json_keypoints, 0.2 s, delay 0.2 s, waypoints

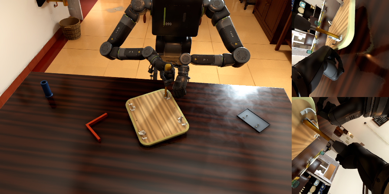R 494 -32 222, 100 0 -10, -1 99 -12, 0, tips 17 58 117, 25 48 122, 5 42 119, -10 39 74, -21 37 70. L 401 58 45, 17 30 -94, -86 50 0, 0, tips 18 -40 106, 20 -50 107, 7 -44 68, -10 -42 60, -21 -40 54. Base. Camera 1369 -37 943, -73 -8 -68, -11 99 -1
{"right": {"points": [374.2, -31.2, 233.9, 493.7, -41.5, 223.2, 493.5, -21.7, 220.8], "thumb": [16.9, 58.0, 116.9], "index": [24.8, 47.6, 122.4], "middle": [4.9, 42.3, 119.4], "ring": [-9.9, 38.9, 73.5], "little": [-21.3, 36.8, 70.3]}, "left": {"points": [379.7, 22.3, 157.1, 392.0, 63.3, 44.6, 409.3, 53.3, 44.6], "thumb": [18.0, -40.2, 106.1], "index": [19.6, -50.4, 107.1], "middle": [6.7, -43.9, 67.6], "ring": [-10.0, -41.7, 60.0], "little": [-21.2, -40.3, 54.4]}, "base": [0.0, 0.0, 0.000]}

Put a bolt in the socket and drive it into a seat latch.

{"right": {"points": [372.9, -30.3, 236.6, 492.3, -40.8, 224.8, 492.1, -21.0, 222.6], "thumb": [23.7, 66.7, 112.1], "index": [19.5, 37.6, 117.5], "middle": [5.0, 42.3, 119.5], "ring": [-9.9, 40.6, 65.7], "little": [-19.9, 38.9, 59.9]}, "left": {"points": [378.7, 22.5, 157.1, 391.0, 63.5, 44.6, 408.3, 53.4, 44.6], "thumb": [18.4, -43.1, 104.6], "index": [20.1, -47.2, 105.4], "middle": [6.7, -43.8, 66.1], "ring": [-10.1, -41.7, 59.3], "little": [-20.9, -40.3, 54.4]}, "base": [0.0, 0.2, -0.001]}
